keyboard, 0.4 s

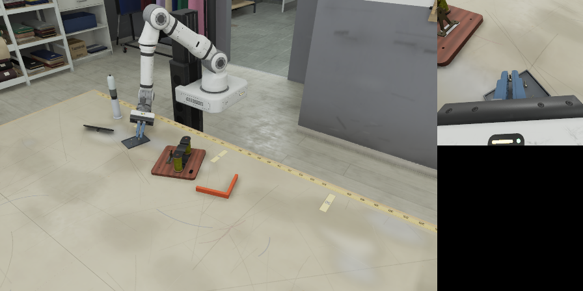R -367 801 1280, -5 53 -85, -97 -24 -8, 6. Base. Camera 844, 0 55 83, 100 0 0

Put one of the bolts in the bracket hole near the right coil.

> d24 r14 s16 i2 q22 j18 x6
